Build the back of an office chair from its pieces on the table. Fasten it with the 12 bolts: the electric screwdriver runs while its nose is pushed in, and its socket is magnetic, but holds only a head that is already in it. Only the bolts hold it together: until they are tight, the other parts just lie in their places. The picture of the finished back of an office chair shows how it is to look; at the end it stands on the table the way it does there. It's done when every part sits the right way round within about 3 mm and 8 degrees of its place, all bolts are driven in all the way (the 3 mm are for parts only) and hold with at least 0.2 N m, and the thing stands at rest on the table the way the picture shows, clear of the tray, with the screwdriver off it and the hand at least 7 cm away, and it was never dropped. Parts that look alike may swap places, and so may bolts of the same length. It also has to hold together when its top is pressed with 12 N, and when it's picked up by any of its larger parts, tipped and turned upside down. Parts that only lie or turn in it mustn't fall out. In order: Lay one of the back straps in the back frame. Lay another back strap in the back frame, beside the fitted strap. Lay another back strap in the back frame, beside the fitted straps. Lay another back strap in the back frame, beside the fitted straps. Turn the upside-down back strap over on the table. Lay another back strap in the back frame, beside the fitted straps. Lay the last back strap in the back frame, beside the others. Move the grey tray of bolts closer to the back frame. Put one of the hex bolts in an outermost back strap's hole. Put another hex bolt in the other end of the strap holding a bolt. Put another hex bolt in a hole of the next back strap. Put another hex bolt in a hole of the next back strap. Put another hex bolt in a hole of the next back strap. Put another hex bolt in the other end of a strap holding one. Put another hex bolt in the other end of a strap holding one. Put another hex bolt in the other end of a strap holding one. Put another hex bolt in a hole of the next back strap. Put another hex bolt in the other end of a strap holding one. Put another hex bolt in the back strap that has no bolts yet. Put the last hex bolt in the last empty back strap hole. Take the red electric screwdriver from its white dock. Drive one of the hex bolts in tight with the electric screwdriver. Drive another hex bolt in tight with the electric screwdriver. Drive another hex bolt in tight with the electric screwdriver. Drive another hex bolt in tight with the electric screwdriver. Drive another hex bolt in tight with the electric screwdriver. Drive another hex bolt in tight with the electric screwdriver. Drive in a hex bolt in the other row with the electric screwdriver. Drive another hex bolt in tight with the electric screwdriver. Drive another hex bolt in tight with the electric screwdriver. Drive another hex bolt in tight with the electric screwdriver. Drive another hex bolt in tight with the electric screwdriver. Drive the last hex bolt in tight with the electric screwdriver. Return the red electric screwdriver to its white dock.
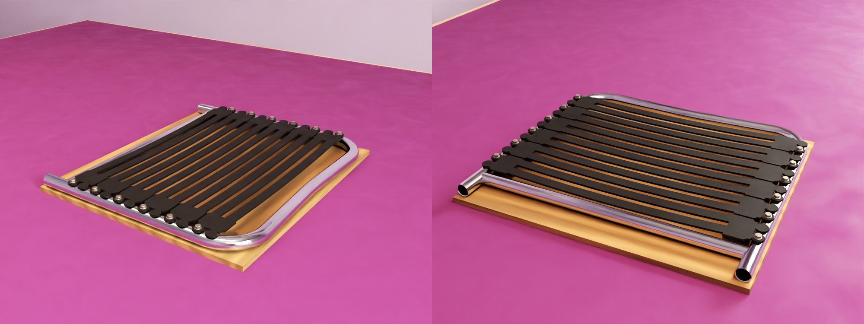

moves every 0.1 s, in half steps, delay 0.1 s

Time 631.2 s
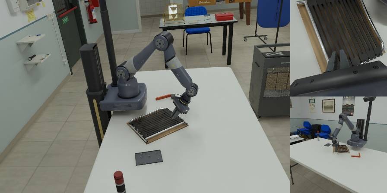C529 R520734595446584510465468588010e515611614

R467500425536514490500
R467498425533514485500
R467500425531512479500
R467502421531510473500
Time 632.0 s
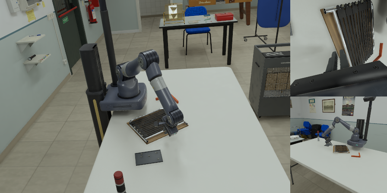C529 R506735560479580557461440570010e492624578

R474500415512498455500
R476502415508494452500
R476500413504492448500
R474504413500490448500
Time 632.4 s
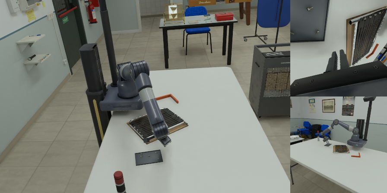C529 R501735541505577564440452564010e479634567

R472514415494486446500
R475522423490484446500
R481522441490484454500
R486518461490486464500
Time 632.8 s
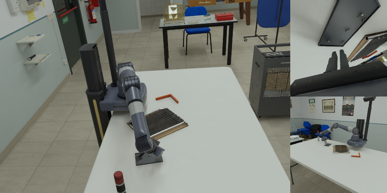C529 R495738523529573562420483557010e467650559

R491514476491492476500
R495508488493496486500
R498504496
hold
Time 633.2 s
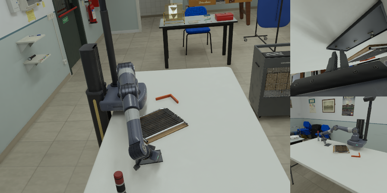C529 R493741518537571561415500552010e462661557

hold
hold
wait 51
R502502502500498500500
R504506504500496500500
